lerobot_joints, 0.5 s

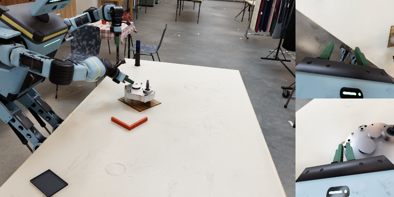R joints 114 18 -99 95 -146 38 61, 606 84 858, 59 59 -56, 71 -70 1, 11. L joints 151 73 -102 115 -75 101 67, 429 380 999, 0 0 -100, 42 -91 0, 64. Torso joints 351. Base. Camera 945 -1301 1446, -15 89 -44, 98 19 5
{"right_j1.pos": 113.8, "right_j2.pos": 18.0, "right_j3.pos": -99.4, "right_j4.pos": 95.4, "right_j5.pos": -145.9, "right_j6.pos": 38.4, "right_j7.pos": 60.8, "right_grip.pos": 10, "left_j1.pos": 150.7, "left_j2.pos": 72.6, "left_j3.pos": -102.2, "left_j4.pos": 114.6, "left_j5.pos": -75.2, "left_j6.pos": 101.1, "left_j7.pos": 67.0, "left_grip.pos": 59, "t1.pos": 351.4, "forward.pos": 0.0, "left.pos": 0.0, "turn_left.pos": 0.0}

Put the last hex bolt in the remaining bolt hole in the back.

{"right_j1.pos": 113.5, "right_j2.pos": 18.0, "right_j3.pos": -99.4, "right_j4.pos": 95.2, "right_j5.pos": -146.2, "right_j6.pos": 38.4, "right_j7.pos": 60.8, "right_grip.pos": 23, "left_j1.pos": 150.7, "left_j2.pos": 72.6, "left_j3.pos": -102.2, "left_j4.pos": 114.6, "left_j5.pos": -75.2, "left_j6.pos": 101.1, "left_j7.pos": 67.0, "left_grip.pos": 59, "t1.pos": 351.4, "forward.pos": 0.0, "left.pos": 0.1, "turn_left.pos": 0.0}
